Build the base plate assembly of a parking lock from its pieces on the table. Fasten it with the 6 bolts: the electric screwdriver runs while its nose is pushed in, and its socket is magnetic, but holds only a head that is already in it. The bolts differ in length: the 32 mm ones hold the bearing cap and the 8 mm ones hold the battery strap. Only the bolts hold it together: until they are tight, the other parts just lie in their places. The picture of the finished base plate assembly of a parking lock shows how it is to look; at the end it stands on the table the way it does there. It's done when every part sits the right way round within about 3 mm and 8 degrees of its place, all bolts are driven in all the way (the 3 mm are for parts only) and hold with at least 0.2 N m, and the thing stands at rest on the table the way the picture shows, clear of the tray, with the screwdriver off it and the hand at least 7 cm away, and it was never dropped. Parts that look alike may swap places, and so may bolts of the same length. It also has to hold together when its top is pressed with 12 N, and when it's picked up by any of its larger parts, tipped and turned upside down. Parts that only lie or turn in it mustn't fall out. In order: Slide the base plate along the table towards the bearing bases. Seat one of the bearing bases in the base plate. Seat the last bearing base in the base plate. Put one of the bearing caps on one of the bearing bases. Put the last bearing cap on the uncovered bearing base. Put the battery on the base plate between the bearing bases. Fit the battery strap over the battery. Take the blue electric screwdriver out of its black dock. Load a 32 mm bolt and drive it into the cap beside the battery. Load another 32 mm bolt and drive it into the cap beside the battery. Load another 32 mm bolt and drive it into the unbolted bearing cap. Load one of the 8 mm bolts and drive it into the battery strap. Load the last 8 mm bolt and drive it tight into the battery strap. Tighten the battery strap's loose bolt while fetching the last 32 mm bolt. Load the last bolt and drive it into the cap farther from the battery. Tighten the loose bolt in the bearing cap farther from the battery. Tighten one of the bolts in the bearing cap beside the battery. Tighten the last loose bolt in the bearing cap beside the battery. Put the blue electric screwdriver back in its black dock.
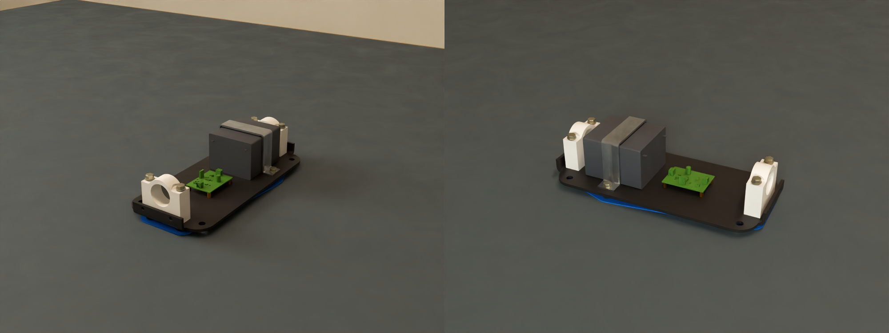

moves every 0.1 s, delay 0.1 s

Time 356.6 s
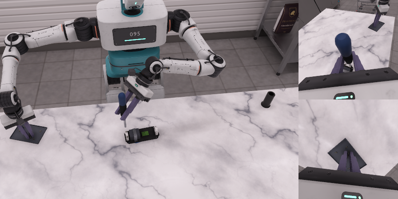C549 R357764421500600500414500449002e347683494 L469724419445571456437500578030e575696471

hold
hold
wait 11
R501498501 L496496500500499500500
R501494501 L491493500500497500500
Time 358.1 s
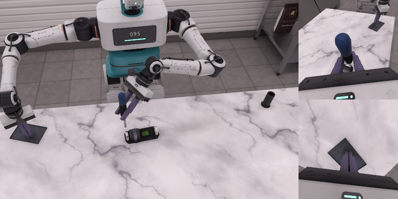C549 R357764421500600500414500449002e347683494 L469724419445571456437500578030e575696471

R502486500 L479486499500494499500
R505480501500498498500 L468481498500492500500
R514479501501494493500 L466481499500491500500
R525481501502491488500 L470484499500492500500
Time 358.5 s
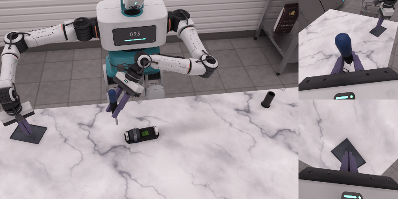C549 R359758422503600500415502447002e347683495 L458718419450571451430499571030e564692466

R536487500501487483500 L480491499500494500500
R544493500500484479500 L491497500
R548495502499484477500 L497500500
R549495502497484476500 L499499500499500501500
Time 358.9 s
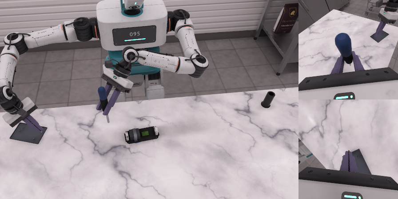C549 R376753422529596504432524431002e348683494 L451715419454572448425500566030e553688463

R550496501495484476500
R551496500494485476500 L501499501500500500500
R551496499493486476500 L501500500
R550496499492486476500
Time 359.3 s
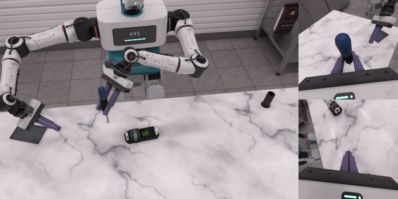C549 R401751422563577509466538414002e349686489 L451715419453571447425500566030e553689463

R549496500491488476500e506509488
R550496501490489475500
R551495501488490475500
R552496501488492475500
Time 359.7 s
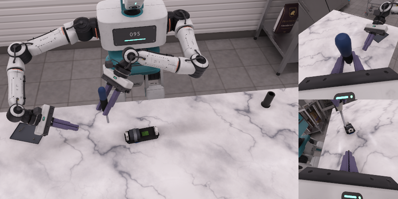C549 R423749422585551513496531405002e353692484 L450715418453571447425500566030e553689463

R552495501487493475500
R551495501487494475500
R546495501488496478500
R540496500489498481500e516522489
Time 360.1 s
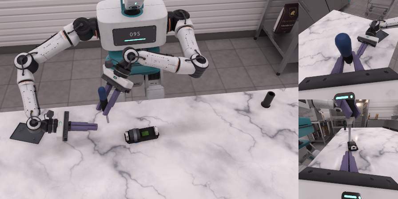C549 R443747423596523515512513402002e357700479 L450715418454571447425500566030e553689463

R528497500492499486500
R517498500495500492500
R507499501
R502499501
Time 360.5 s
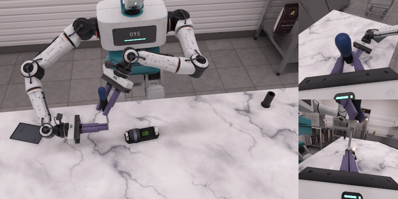C549 R454746423599507514514500401002e363708476 L450715418453571447425500566030e553689463

R500499500500500500500
R500500500
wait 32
L500500500
L499505500
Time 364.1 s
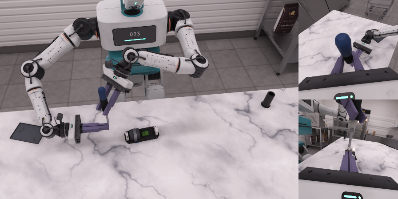C549 R454746423599507514514500401002e363708476 L450715418453571447425500566030e553689463

L498509500
R500499500 L498507501
L500502501
hold
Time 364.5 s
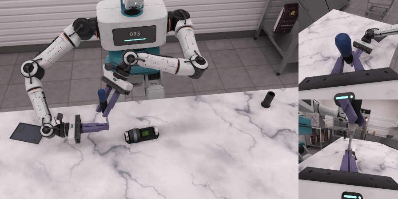C549 R454746423599507514514500401002e363708476 L450718418453571447425500566030e553691463

hold
L500499500
hold
L500501500
L499502500
L500503500
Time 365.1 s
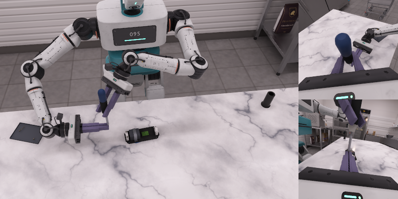C549 R454746423599507514514500401002e363708476 L450718418453571447425500566030e553691463

L500504501
L501505501
L500506500
L500506500
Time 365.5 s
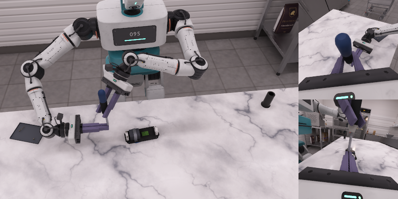C549 R454747423599508514514500401002e363708476 L450719418453571447425500566030e553692463

L500506501
L500505501
hold
hold
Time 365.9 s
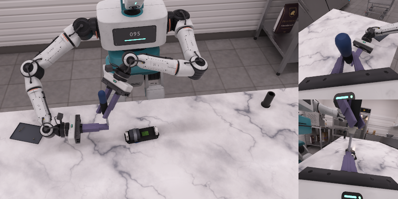C549 R454747423599508514514500401000e363708476 L450720418454571447425500566030e553692463

hold
L500501500
L500499500
L500499501
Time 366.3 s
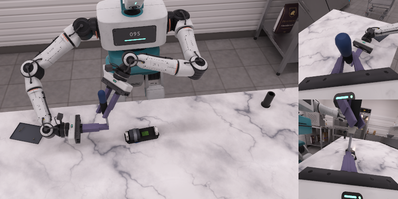C549 R454746423599508514514500401000e363708476 L450719418453571447425500566030e553692463

hold
hold
hold
hold
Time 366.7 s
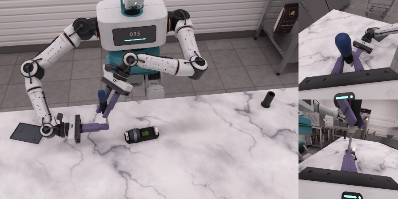C549 R454746423599507514514500401000e363708476 L450719418453571447425500566030e553692463

R500499500500500499540
R500500500500500499540
R500500500500500500540
R500499500500500500540
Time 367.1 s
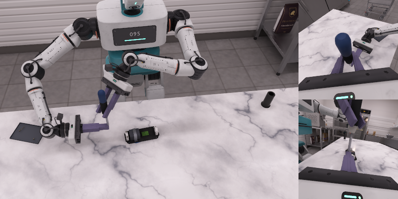C549 R454746423599507514514500401001e363708476 L450719418454571447425500566030e553692463

R500498500500500500540
R500501500501500500540
R499502500501500500540
R500502501500500500524
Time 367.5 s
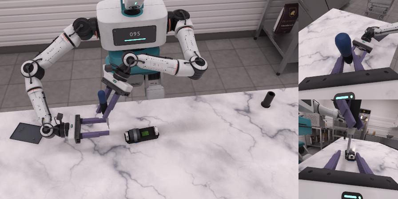C549 R454746423599507514514500401072e363708475 L450720419454571447425500566030e552692463

R500501501
hold
hold
L500497500
L500494500
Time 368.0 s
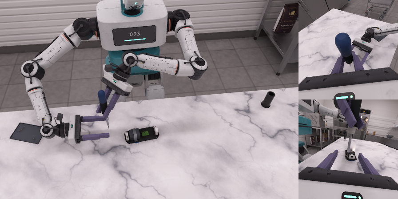C549 R454746423599507514514500401085e363708476 L450720419453571447425500566030e552692463

L500494500
hold
hold
hold
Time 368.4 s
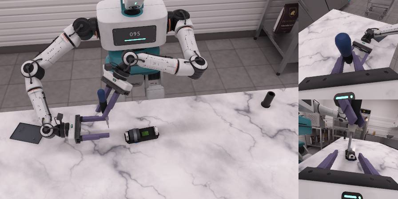C549 R454746423599507514514500401085e363708476 L449718418453571447425500566030e552691463

hold
hold
hold
hold
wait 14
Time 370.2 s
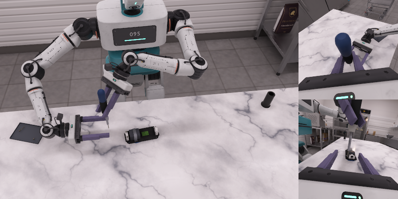C549 R454746423599507514514500401085e363708476 L449718418453571447425500566030e552691463

hold
hold
hold
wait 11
L503499501
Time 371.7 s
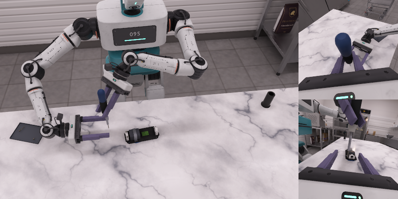C549 R454746423599507514514500401085e363708476 L449718418453571447425500566030e552691463

L507499500
L516499500500501500500e518498503
L528499501500503500500
L538498501500504500500
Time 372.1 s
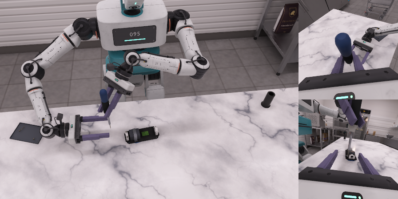C549 R454746423599507514514500401085e363709476 L455718419453571448426500567030e560691465

L544498501500504500500
L547499500501504500500
L549500500501504500500
L550500500500504500500
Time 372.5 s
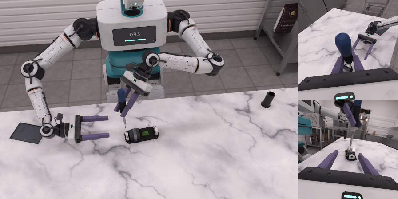C549 R454746423599507514514500401085e363709476 L472718419450571450429500571030e574693470

L549500501499505500500e541500530
L547501502500505500500
L544502501500504500500
L536505501500503500500
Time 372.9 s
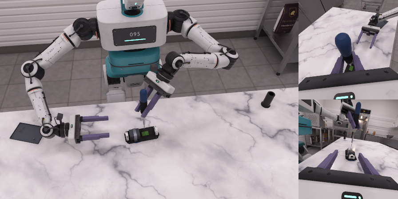C549 R454746423599507514514500401085e363709476 L493718419446571454435500576030e593694484

L526508500
L515508500
L505506500
L501504500500501499500
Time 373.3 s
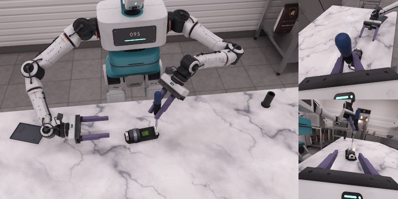C549 R454746423599507514514500401085e363709476 L505722419445570455437499578030e600696492

L500502501
L500500501500500500500
hold
hold
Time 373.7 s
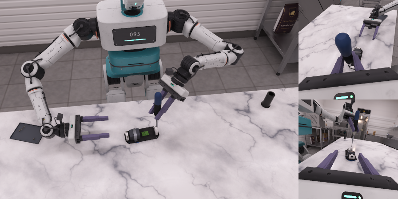C549 R454746423599507514514500401085e363709476 L506723419445571456437500578030e600696493

L500499500
hold
hold
hold
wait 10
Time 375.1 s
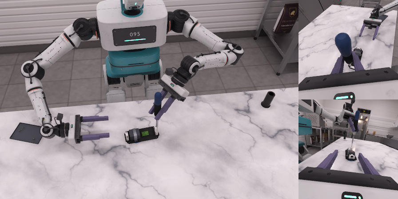C549 R454746423599507514514500401085e363709476 L505723419445571456437500578030e600696493

hold
hold
hold
hold
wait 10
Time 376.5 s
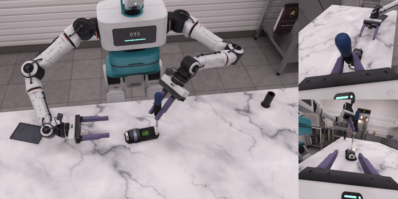C549 R454746423599507514514500401085e363709476 L505723419445571456437500578030e600696493

hold
hold
hold
hold
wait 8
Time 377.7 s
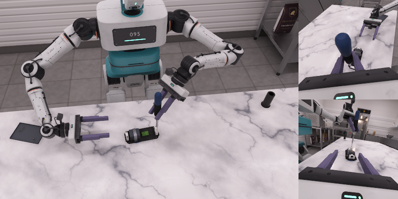C549 R454746423599507514514500401085e363709476 L505723419445571456437500578030e600696493

hold
L500500500
L501501500
L501503500
L501503500
hold
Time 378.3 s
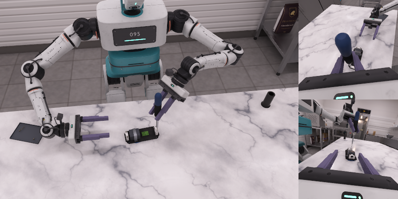C549 R454746423599507514514500401085e363709476 L506724419445571456437500578030e600697493

L500500500
hold
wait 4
L500499501
hold
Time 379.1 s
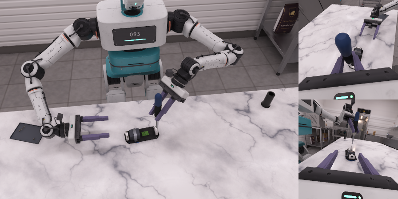C549 R454746423599507514514500401085e363709476 L506724419445571456437500578030e600697493

L501499501
hold
hold
hold
hold
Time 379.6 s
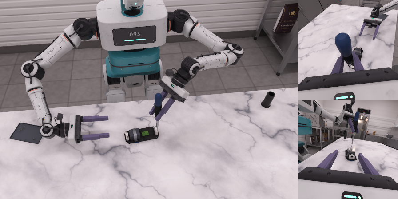C549 R454746423599507514514500401085e363709476 L506724419445571456437500578030e600697493

hold
L500501501
L500502501
L500502500
L500502500
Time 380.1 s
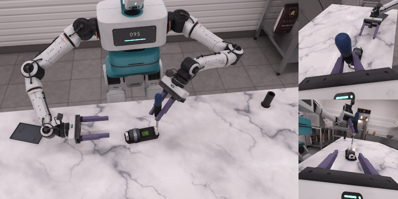C549 R454746423599507514514500401085e363709476 L506725420445571456437500578030e600697493

L500503500
L500504500
L500505500
hold
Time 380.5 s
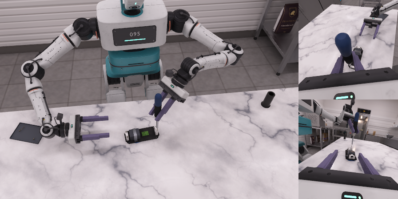C549 R454746423599507514514500401085e363709476 L506725419445570456437500578030e600697493

hold
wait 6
L501503500
hold
hold
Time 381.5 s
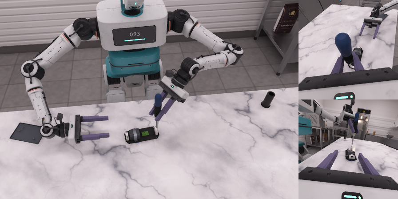C549 R454746423599507514514500401085e363709476 L506725419445570456437500578030e600698494

L501504501
hold
L500504501
L499504501
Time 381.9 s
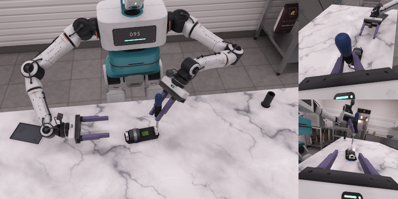C549 R454746423599507514514500401085e363709476 L506725420445570455437500578030e601698494

hold
L500504500
hold
L501504499
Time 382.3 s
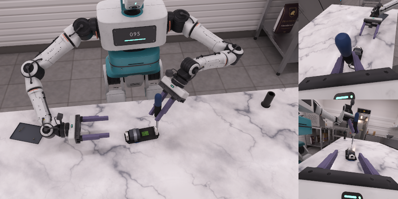C549 R454746423599507514514500401085e363709476 L506725420445570455437500578030e601698494

hold
L500504501
hold
hold
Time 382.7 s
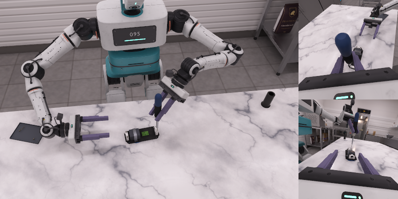C549 R454746423599507514514500401085e363709476 L506725420445570455437500578030e601698494

L501504500
hold
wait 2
L500503500
L500502501
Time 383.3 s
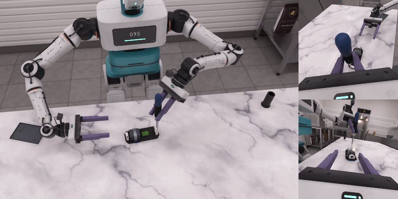C549 R454746423599507514514500401085e363709476 L506725420445570455437500578030e601698494

L500500501
L500498500
L500496500
L500493500
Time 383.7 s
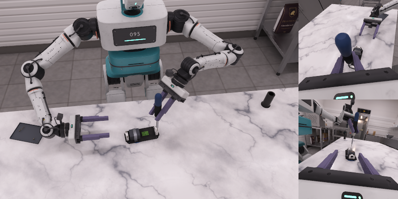C549 R454746423599507514514500401085e363709476 L506725420445571456437500578030e600697493

L500493500
L500495500
hold
hold
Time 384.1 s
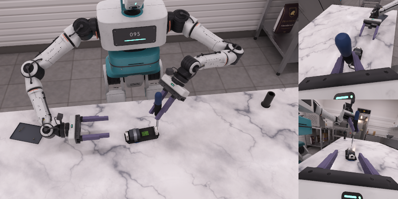C549 R454746423599507514514500401085e363709476 L506723420445571456437500578030e600696493

hold
hold
hold
hold
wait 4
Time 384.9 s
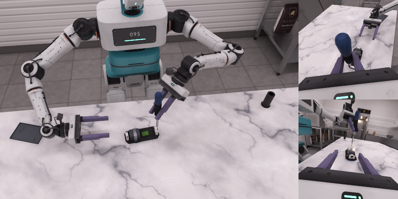C549 R454746423599507514514500401085e363709476 L506723420445571456437500578030e600696493

hold
hold
hold
hold
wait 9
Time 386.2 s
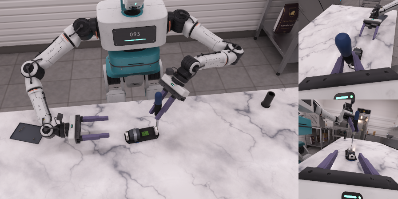C549 R454746423599507514514500401085e363709476 L506723420445571456437500578030e600696493

hold
hold
hold
hold
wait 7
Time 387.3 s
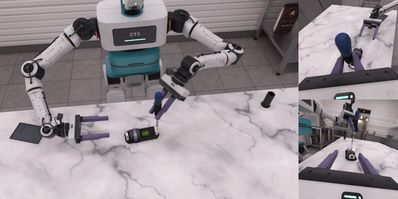C549 R454746423599507514514500401085e363709476 L506723420445571456437500578030e600696493

hold
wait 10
L501500500
L501502500
L500503500
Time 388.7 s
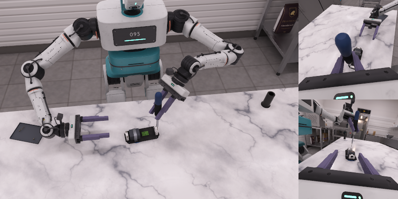C549 R454746423599507514514500401085e363709476 L506723420445571456437500578030e600697493

L500502500
L500501500
hold
hold
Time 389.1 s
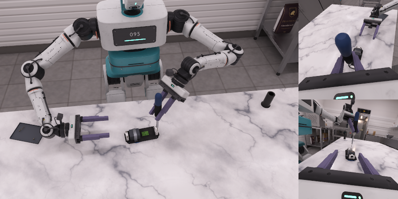C549 R454746423599507514514500401085e363709476 L506724420445571456437500578030e600697493

L500499500
hold
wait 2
L500500500
L500502500
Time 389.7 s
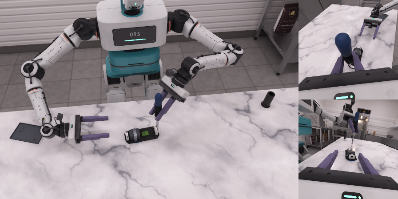C549 R454746423599507514514500401085e363709476 L506724419445571456437500578030e600697493

L500503500
L499502501
L500502501
L500502501
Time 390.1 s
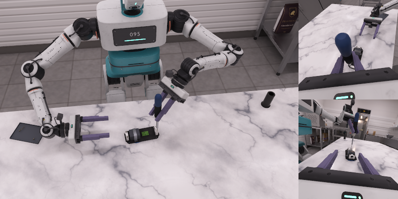C549 R454746423599507514514500401085e363709476 L506726420445571456437500578030e600698493

hold
L500500500
hold
hold
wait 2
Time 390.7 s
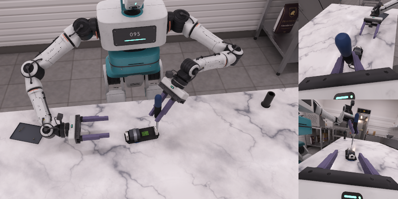C549 R454746423599507514514500401085e363709476 L506727420445571456437500578030e600698494

hold
hold
L500499500
L500499499
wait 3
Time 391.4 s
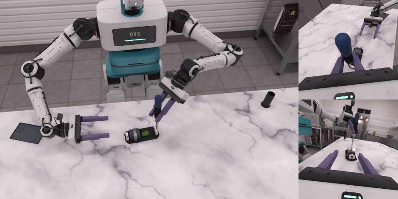C549 R454746423599507514514500401085e363709476 L506727419445571456437500578030e600698493

hold
hold
L500500500
L499502500
L499504500
